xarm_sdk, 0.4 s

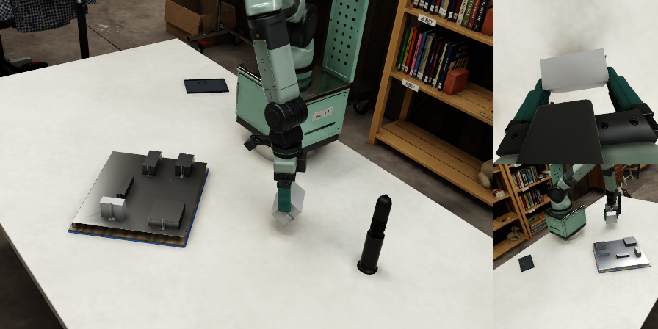R 240 273 851, -8 9 -99, 75 66 0, 87. Camera 1040 1032 1687, -54 -62 -57, -78 62 7
arm.set_servo_cartesian([240.4, 272.5, 851.1, 179.8, -6.9, 131.5])
arm.set_gripper_position(790)

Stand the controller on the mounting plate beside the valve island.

arm.set_servo_cartesian([310.6, 201.1, 857.6, 179.9, 12.3, 132.8])
arm.set_gripper_position(700)
